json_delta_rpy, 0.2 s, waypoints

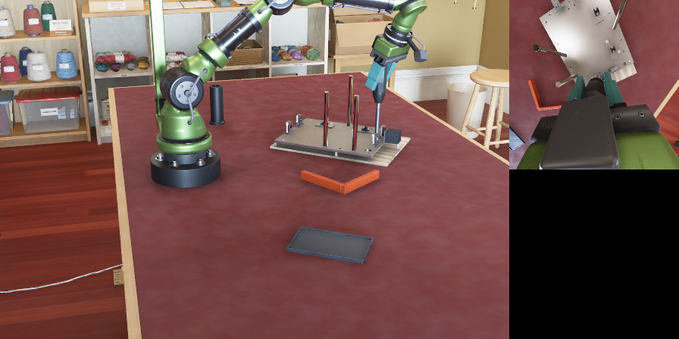R 500 38 188, -21 33 -92, 83 55 1, 37. Camera -162 -1522 617, 20 91 -37, 98 -22 -1

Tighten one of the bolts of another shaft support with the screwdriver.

{"arm": {"position": {"x": -0.2, "y": -0.2, "z": 0.9}, "rotation": {"roll": -0.1, "pitch": 0.1, "yaw": -0.1}, "grip": 0.22}}
